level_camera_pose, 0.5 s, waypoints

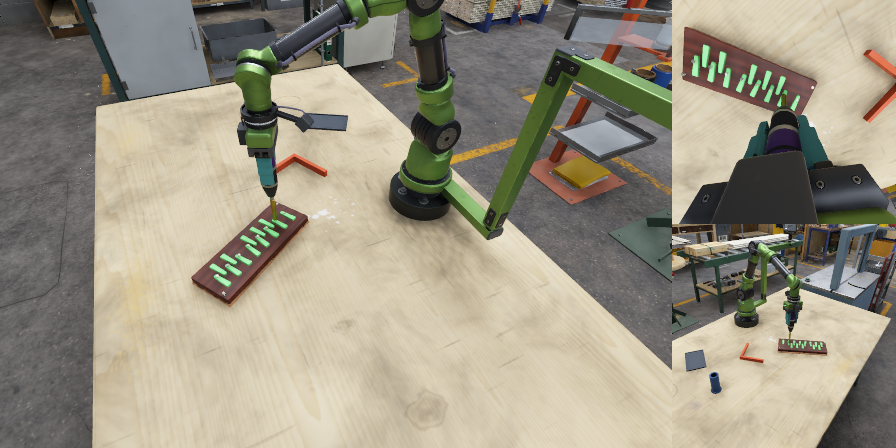R -141 489 627, -1 100 0, -1 0 100, 37. Camera 1430, 1 72 70, 100 -1 0
R465622407499600500499500600037

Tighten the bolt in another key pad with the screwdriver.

R465623407499600500499500600027
